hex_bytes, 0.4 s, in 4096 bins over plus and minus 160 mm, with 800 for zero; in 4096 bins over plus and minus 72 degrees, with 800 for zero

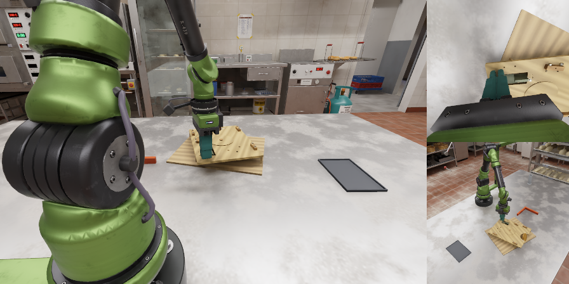R -24 264 489, 0 100 0, -28 0 96, 5. Camera 314, -1 43 90, 100 1 0

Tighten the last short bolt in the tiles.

8018058007FE7FB815F0E
